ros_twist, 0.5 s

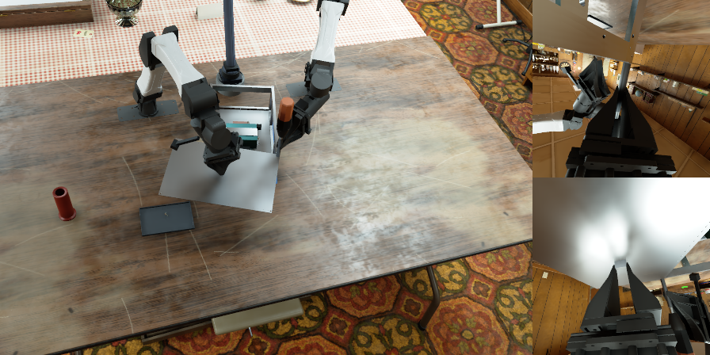R 475 -153 900, 20 46 -87, -92 40 0, 17. L 442 31 925, 53 -81 -27, 84 55 -1, 10. Camera 1401 -410 2071, -58 25 -78, 29 95 9

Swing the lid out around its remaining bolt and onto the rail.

right_twist: {linear: {x: 0.000, y: 0.000, z: 0.000}, angular: {x: 0.00, y: 0.00, z: 0.00}}
right_gripper: {position: 0.007}
left_twist: {linear: {x: 0.000, y: 0.000, z: 0.000}, angular: {x: 0.00, y: 0.00, z: 0.00}}
left_gripper: {position: 0.003}
